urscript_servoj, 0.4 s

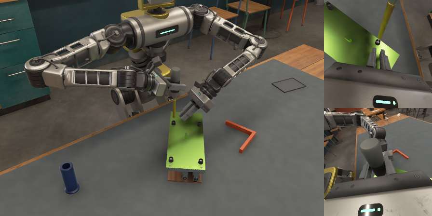R joints 44 83 -50 134 -42 36 -61, 332 -118 247, 17 93 -34, 98 -18 0, 33. L joints 71 27 -91 106 -82 44 -36, 336 -92 95, -19 -72 -67, -97 25 0, 12. Torso joints 356. Base. Camera 998 -710 785, -64 50 -59, 61 79 1
servoj([0.7725, 1.4548, -0.8704, 2.3420, -0.7290, 0.6214, -1.0650]) # right
rq_move(179) # right
servoj([1.2417, 0.4649, -1.5866, 1.8575, -1.4385, 0.7596, -0.6345]) # left
rq_move(228) # left
set_torso([0.356])
set_base([0.000, 0.000, 0.0000])

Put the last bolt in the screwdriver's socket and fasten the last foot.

servoj([0.7528, 1.4501, -0.8822, 2.3405, -0.7361, 0.6087, -1.0889]) # right
rq_move(202) # right
servoj([1.2409, 0.4632, -1.5876, 1.8554, -1.4403, 0.7613, -0.6438]) # left
set_base([0.000, 0.000, 0.0003])
